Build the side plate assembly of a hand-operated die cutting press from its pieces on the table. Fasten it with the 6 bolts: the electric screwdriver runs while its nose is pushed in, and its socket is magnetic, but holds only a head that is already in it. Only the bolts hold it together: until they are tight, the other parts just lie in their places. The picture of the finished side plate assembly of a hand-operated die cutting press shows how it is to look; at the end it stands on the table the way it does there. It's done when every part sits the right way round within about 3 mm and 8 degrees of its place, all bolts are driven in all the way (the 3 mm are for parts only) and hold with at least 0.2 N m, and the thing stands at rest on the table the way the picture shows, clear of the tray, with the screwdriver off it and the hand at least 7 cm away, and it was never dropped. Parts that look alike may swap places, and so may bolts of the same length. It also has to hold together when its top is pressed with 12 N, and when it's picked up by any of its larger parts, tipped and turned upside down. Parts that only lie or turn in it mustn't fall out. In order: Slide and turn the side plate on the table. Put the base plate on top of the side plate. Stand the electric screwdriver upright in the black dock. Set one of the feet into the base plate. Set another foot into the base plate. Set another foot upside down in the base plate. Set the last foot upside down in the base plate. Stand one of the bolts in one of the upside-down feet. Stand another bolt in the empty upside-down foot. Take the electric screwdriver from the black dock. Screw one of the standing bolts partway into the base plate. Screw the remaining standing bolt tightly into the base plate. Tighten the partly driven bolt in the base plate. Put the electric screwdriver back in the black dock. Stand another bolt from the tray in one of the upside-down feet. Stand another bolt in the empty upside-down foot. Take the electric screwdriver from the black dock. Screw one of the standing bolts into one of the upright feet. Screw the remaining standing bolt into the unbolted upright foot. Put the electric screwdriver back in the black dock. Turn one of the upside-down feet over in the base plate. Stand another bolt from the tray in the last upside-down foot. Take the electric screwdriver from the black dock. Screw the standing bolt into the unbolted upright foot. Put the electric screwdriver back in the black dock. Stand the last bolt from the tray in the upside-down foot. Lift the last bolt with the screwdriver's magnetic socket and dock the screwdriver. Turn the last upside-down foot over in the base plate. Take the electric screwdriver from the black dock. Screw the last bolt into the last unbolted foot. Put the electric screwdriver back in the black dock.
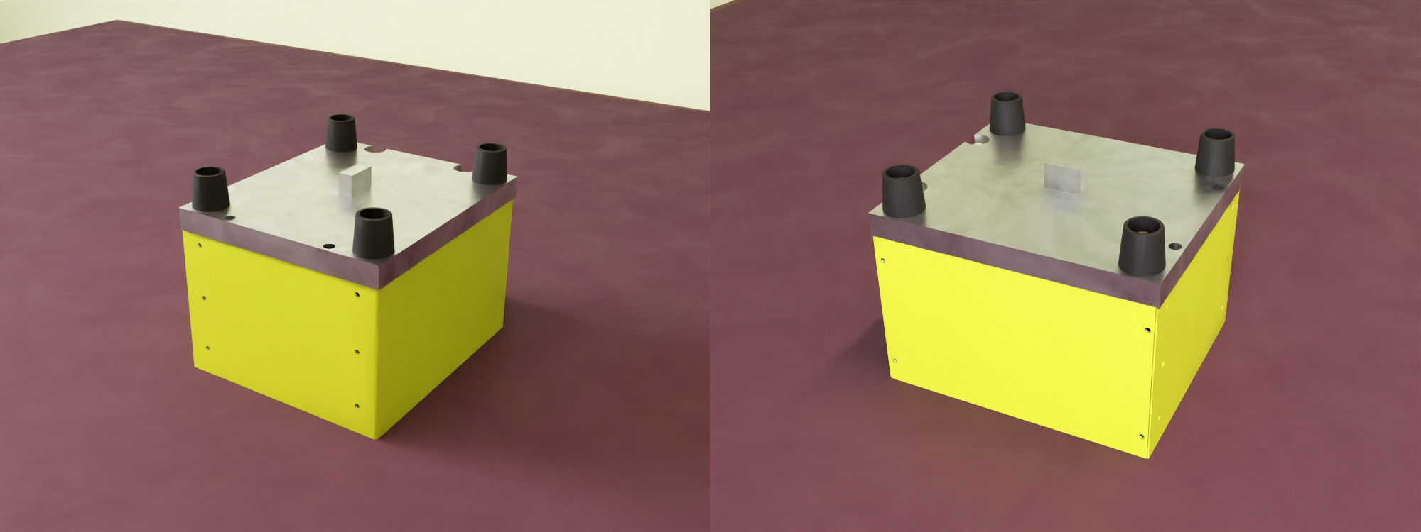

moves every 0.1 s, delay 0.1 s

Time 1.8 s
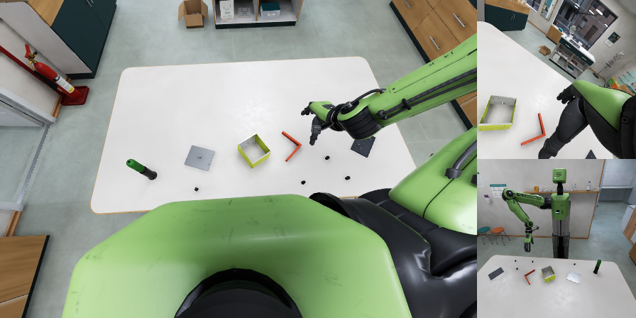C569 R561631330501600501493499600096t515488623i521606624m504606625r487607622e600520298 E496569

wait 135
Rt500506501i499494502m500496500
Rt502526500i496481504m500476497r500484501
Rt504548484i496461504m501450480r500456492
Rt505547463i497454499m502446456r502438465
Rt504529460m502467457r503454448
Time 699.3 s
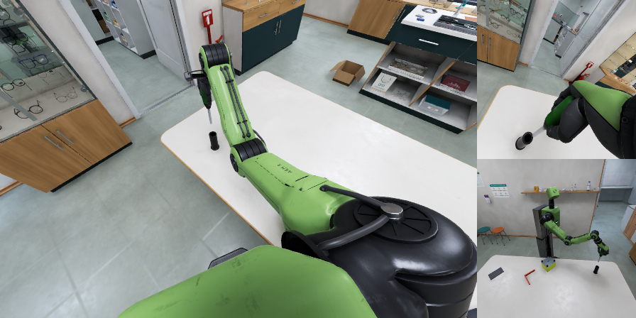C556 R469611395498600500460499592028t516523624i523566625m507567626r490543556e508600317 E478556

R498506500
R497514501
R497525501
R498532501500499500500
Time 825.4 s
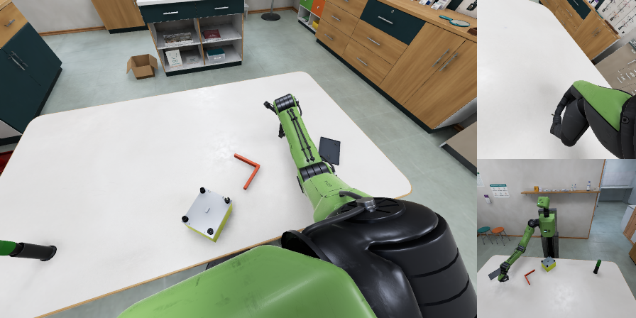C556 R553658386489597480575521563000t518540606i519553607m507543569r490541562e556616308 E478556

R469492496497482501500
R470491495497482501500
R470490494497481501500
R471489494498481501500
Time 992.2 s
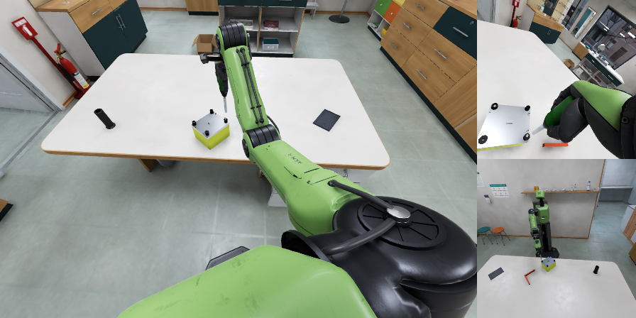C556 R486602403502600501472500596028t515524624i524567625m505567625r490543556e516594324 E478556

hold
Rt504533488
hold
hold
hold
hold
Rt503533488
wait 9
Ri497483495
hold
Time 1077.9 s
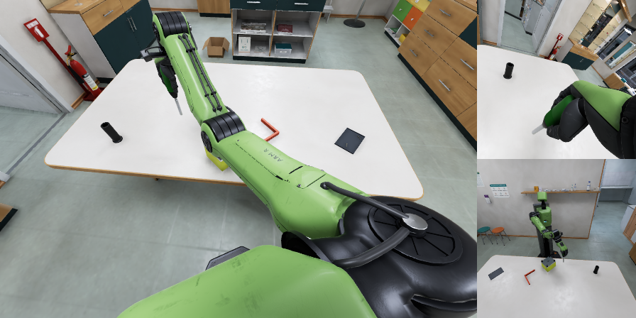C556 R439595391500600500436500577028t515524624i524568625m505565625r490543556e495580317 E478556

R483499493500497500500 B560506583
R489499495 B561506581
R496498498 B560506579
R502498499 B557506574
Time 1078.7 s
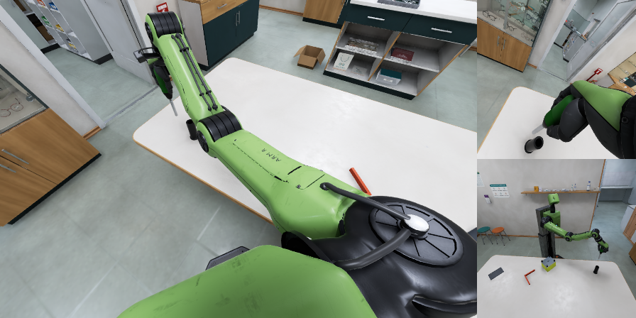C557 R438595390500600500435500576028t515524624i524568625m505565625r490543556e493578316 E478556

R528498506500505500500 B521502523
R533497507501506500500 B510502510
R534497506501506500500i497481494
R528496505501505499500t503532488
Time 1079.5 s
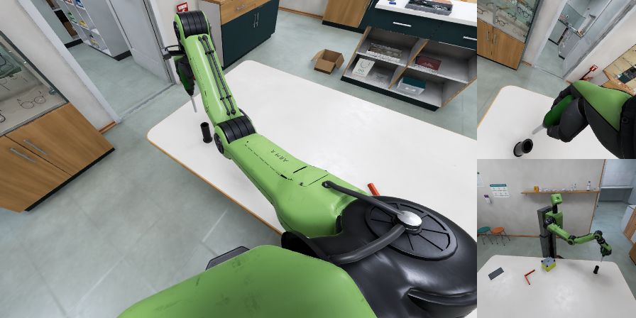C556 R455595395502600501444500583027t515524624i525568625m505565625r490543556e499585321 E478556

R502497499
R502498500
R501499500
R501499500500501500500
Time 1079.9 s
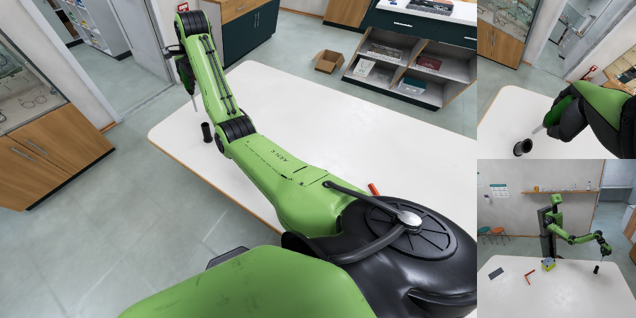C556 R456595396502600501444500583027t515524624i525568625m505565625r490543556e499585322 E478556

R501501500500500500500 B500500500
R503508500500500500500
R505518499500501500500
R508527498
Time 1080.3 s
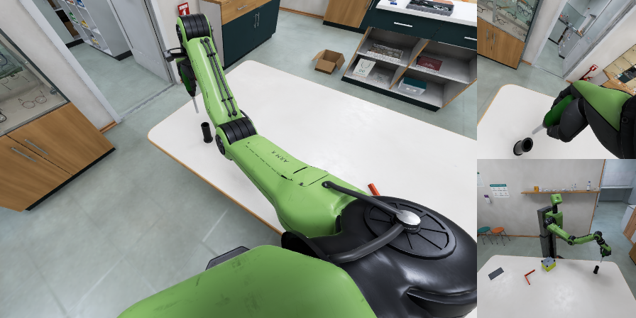C556 R457598396502600501445500583027t515524624i525568625m505565625r490543556e499586321 E478556

R509529497500501500500
R508523496500501500500
R506513496
R503505497
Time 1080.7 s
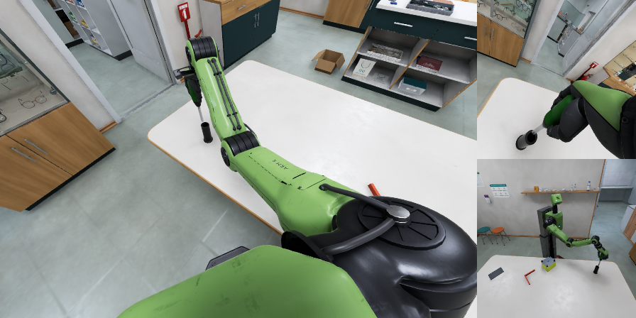C556 R460609395502600501446500584027t515524624i525568625m505565625r490543556e502594318 E478556

Ri496480493
Rm501488495
hold
hold
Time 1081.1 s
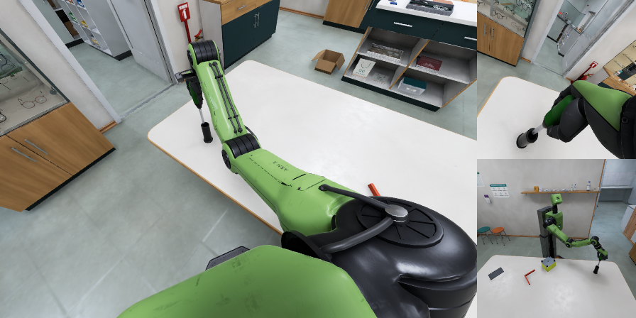C556 R461610394502600501446500584028t515524624i523568625m506566625r490543556e503596317 E478556

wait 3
Ri497481493
hold
Ri498481494
Ri498481494
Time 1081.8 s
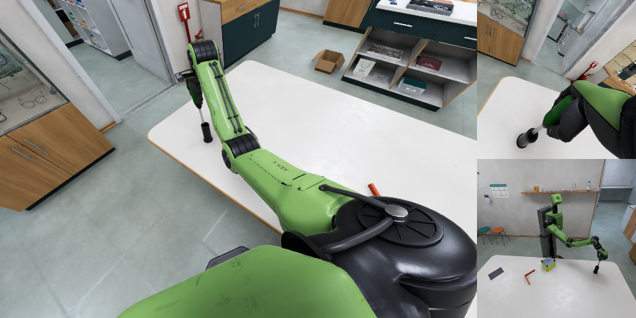C556 R461610394502600501446500584028t515524624i523568625m507566625r490543556e503596317 E478556

hold
R500500500
R501502500500501500500m499488495
R502507499
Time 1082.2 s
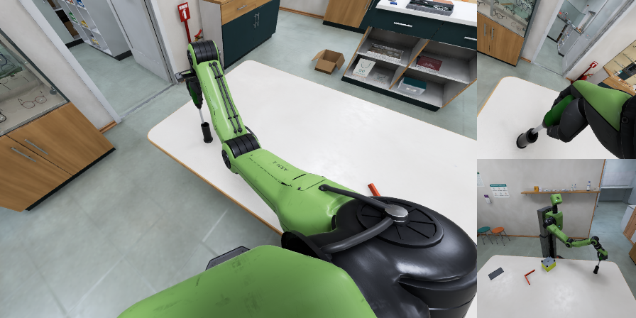C556 R461610394502600501446500584028t515524624i524568625m507566625r490543556e503596317 E478556

R502512498500501501500
R502519498
R502524500
R502529500500500500500
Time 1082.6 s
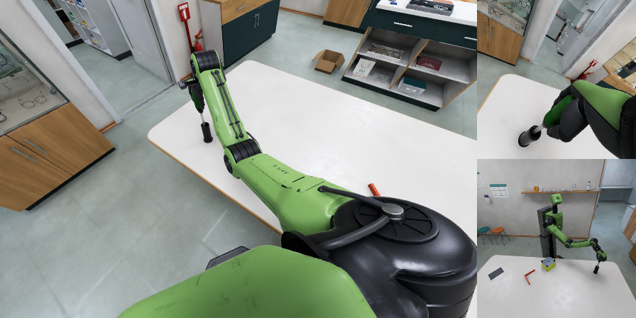C556 R462617394502600501448500585028t515524624i524568625m506566625r490543556e504599316 E478556

R501531501
R500530501500500500500
R500526500
R500520500
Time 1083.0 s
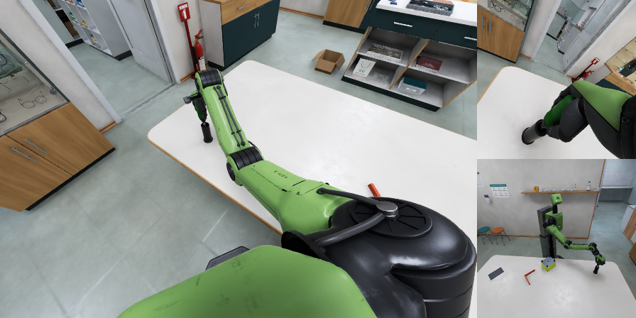C556 R462630394502600501448500585028t515524624i524568625m506566625r490543556e506604313 E478556

R500515500
R500508500
R500504500
hold
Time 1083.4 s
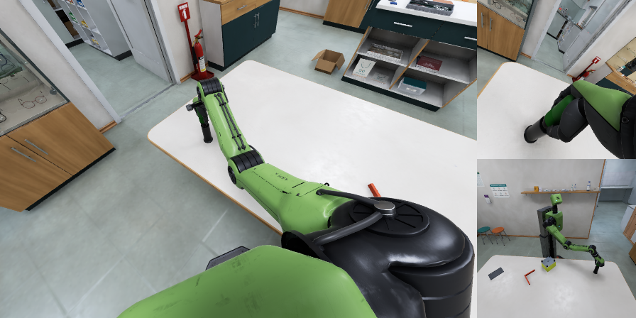C556 R462636395502600501448500585028t515524624i524568625m506566625r490543556e506606311 E478556

R499500499t505532488
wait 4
R499500500
R499501499
R499502499
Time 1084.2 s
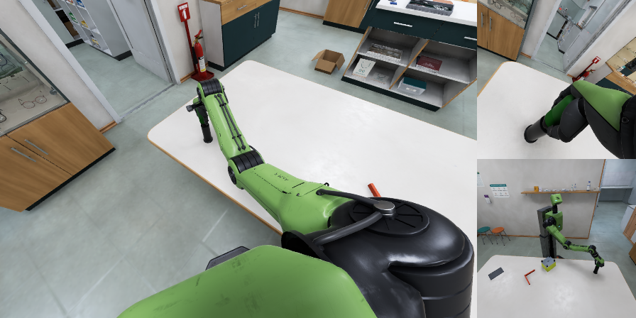C556 R462637395502600501448500585028t514524624i524568625m506566625r490543556e506606311 E478556

R499502499
R499503499
R499504499
hold
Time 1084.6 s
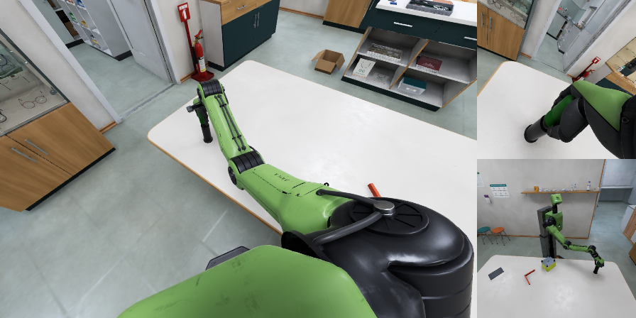C556 R462637395502600502448500585028t514524624i524568625m506566625r490543556e506607311 E478556

R498503499
hold
R499499500500500500500t506533488
hold
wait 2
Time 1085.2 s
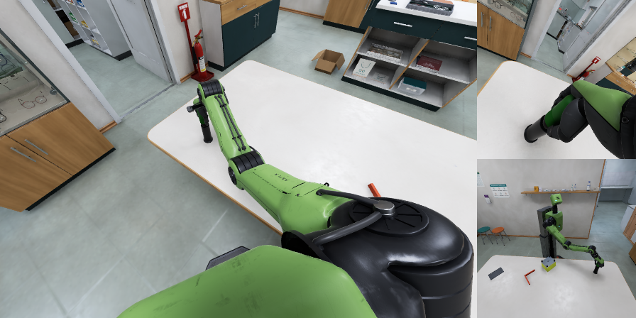C556 R462637395502600502448500585028t514524624i524568625m506566625r490543556e506607311 E478556

Rt506533488
hold
R498500499t506531489i497482494
Rt503516496i499491498m500494498
Rt499500500i501500500m500501500
Rt500499500i500502500m500502500
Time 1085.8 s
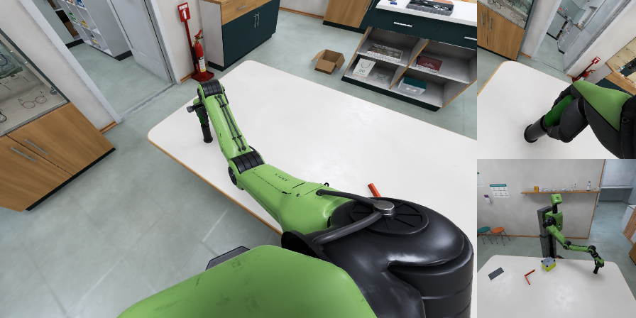C556 R462637395502600502448500585029t514523624i524568626m506566625r490543556e506607311 E478556

Rt500498500i500503500m500503500
R499501499t501497500i499504500m500504500
R499501499t501493500i500508500m500509500r500499503
Rt501494500i500506500r500498506
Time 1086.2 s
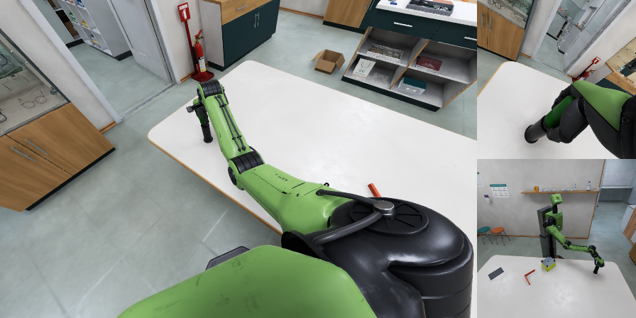C556 R462638395502600502448499585037t514520624i524572626m506570625r490543556e506607311 E478556

Rt501497500r500497507
Rt501501500r500499506
Rt500501500r500500504
Rt500492500i500509500m501509500r500500503
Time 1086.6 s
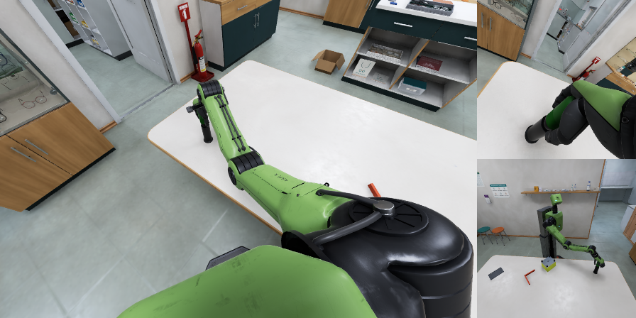C556 R462638395502600502448499585046t515516624i524577626m506577625r490540564e506607311 E478556

Rt500490500i500510500m501510500
hold
hold
hold
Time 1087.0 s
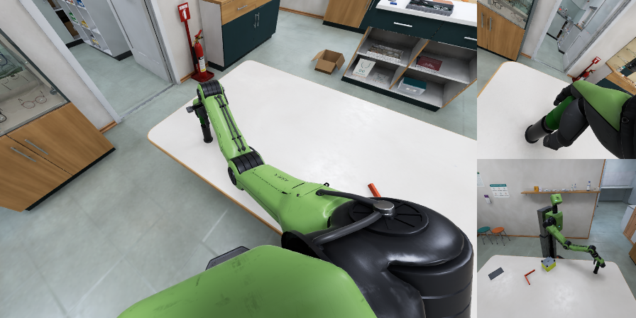C556 R462638395502600502448500585065t515507624i524587626m507587625r490540566e506607311 E478556

hold
R500498500
R501495500
R501488500
R501482500
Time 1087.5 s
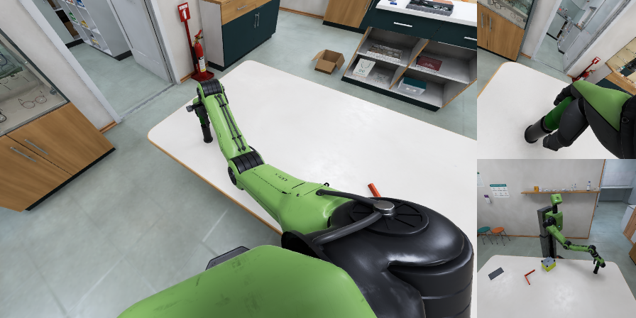C556 R462636394502600502448500585066t515506624i524587626m507587625r490540566e506607311 E478556

R501474500
R501467499
R501463499
R501462499
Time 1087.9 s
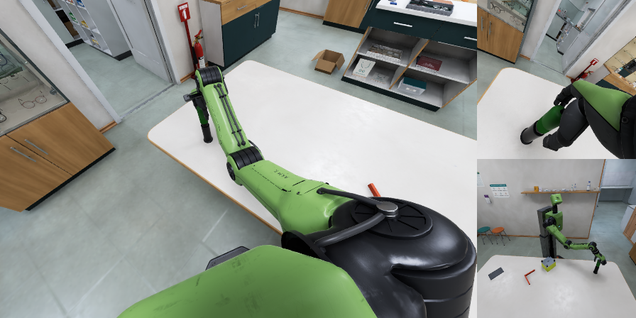C556 R462624394502600502448499585066t515506624i524587626m507587625r490540566e506604313 E478556

R501467500
R500477500
R499488500
R499495501
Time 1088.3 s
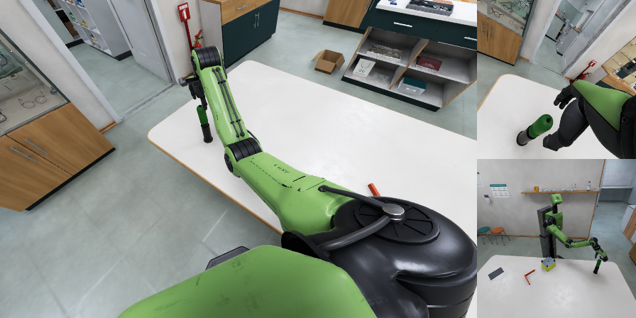C556 R463612394502600502448499585066t515506624i524587626m507587625r490540566e504599316 E478556

hold
R500500500
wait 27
Ri500501500
Rt500497500i498505500m499492498
Rt500491500i495511500m498473486
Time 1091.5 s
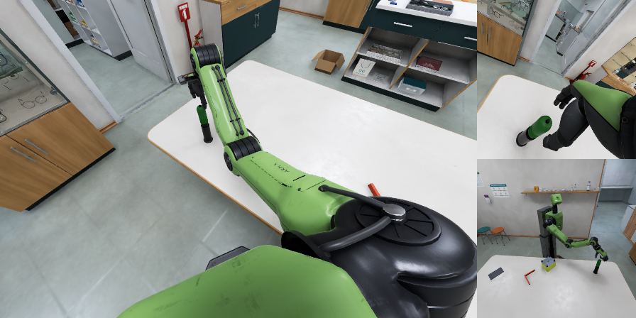C556 R462612394502600502448500585066t515506624i524587626m507587625r490540566e504598317 E478556

Rt500485499i494515499m499460463
Rt500485499i494511499m501469457
Ri496507498m501486470
hold
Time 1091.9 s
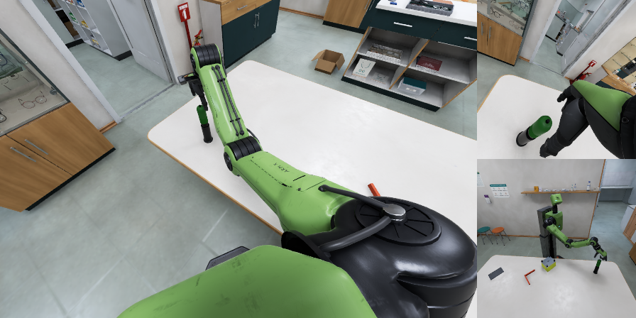C556 R462612394502600502448500585068t515492624i517603625m505547590r490540566e504598317 E478556

Rm500499494
hold
Rm500500497
hold
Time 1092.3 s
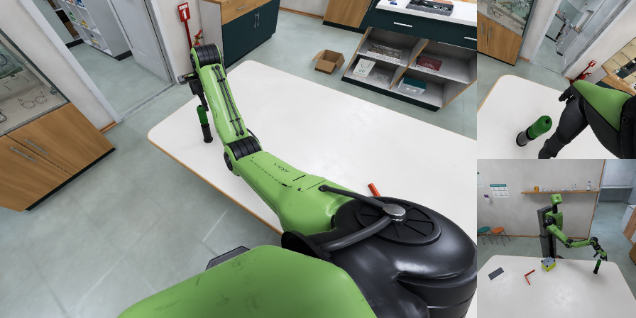C556 R462612394502600502448500585072t515488623i515606624m506544576r490540566e504598317 E478556

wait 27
R500499501500501500500t500510501i500495501
R502498504501502501500t500516502i500489502
R505495509503505503500t500515501i500488501
R510491515506508506500t500511500i500487500
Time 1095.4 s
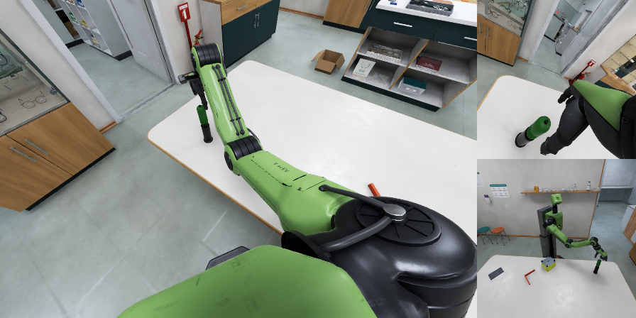C556 R463611396501600503450498586056t515500625i515597625m506544575r490540566e504598317 E478556

R515488520508510507500t500510500i500488500
R517486523510511508500t500512500i500488500
R518484524511511509500t500512500i500488500
R519482522511511510500t500510500i500488500
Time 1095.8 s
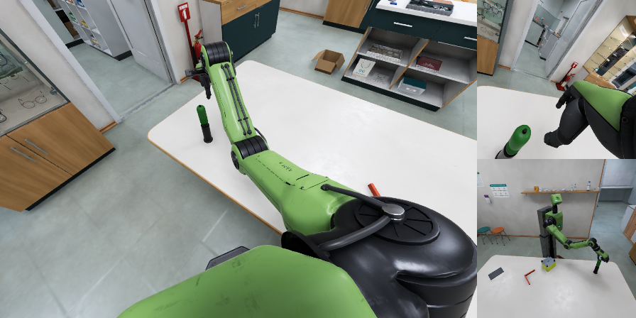C556 R469605405491598516464482592034t515514625i515581625m506544575r490540566e509599318 E478556

R521479521511511510500t500499500i500498500
R521477520512510511500t501509498i501489498m500500498r500500499
R522476518512510511500t501522494i502478494m500500497r500500497
R522474515512509511500t503531490i504470490m500500497
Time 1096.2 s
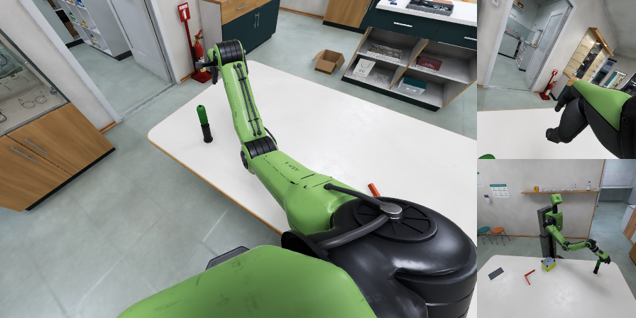C556 R477596415480592534483463591019t516523624i516569624m506544573r490540565e515601320 E478556

R522472513512508511500t499495501i498507502m501500500r500500499
R523471512513507511500m500500502r500500503
R522471511513507511500i497517505r500500503
R521471509513506511500m500500502
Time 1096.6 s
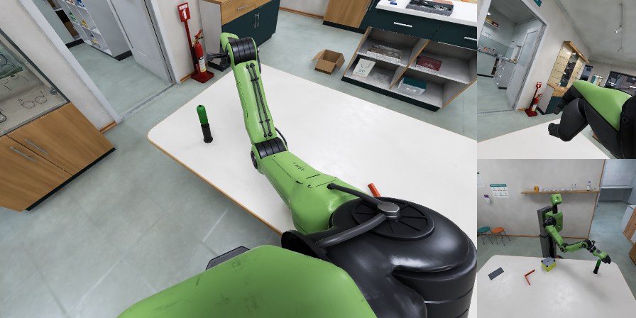C556 R486583421471580553501445584015t515526623i515569625m506544573r490540565e522602320 E478556

R521470507514505511500m500500501
R519467505514504511500
R518464503514503512500
R518465500515502512500
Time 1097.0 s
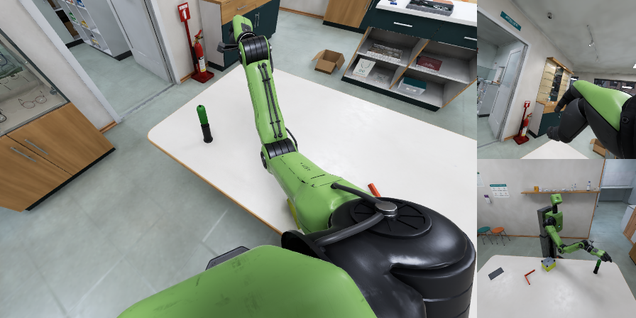C556 R494569424463562569516431571020t515523624i515571626m506544574r490540566e529604321 E478556

R518466496515501511500
R519465493515500511500
R519464490515499511500
R516465487515498510500
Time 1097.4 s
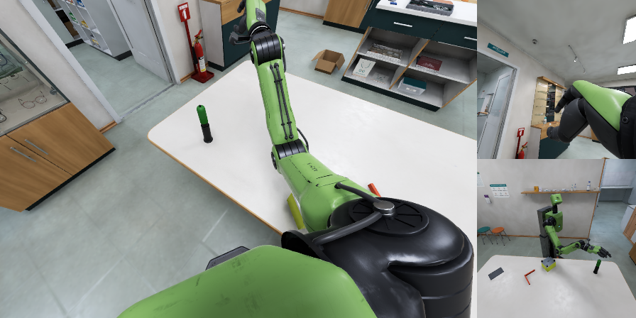C556 R502553422455538580529421554020t515523624i515571626m506544574r490540566e537604321 E478556

R513465484515496510500
R511466482515495509500
R510467479515494509500
R509468475515493508500
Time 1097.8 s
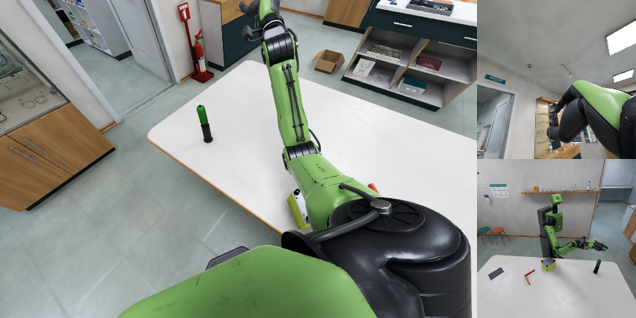C556 R507537415446513583538416538020t515523624i515571626m506544574r490540566e545605320 E478556

R508469472515492507500
R506470470515490507500
R504472468514489506500
R503472466514489505500
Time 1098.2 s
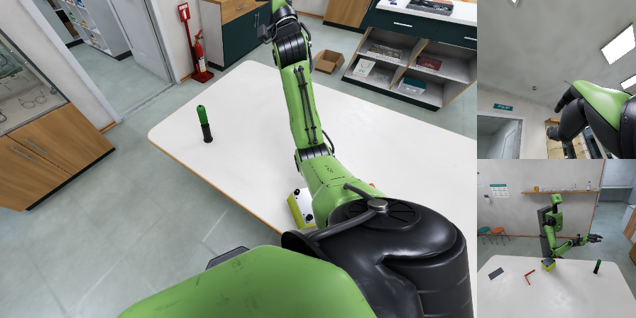C556 R509523403435490575543413525020t515523624i515571626m506544574r490540566e554605318 E478556

R502473465513488504500
R500476463513487504500
R499480461512486503500
R498483460512485501500
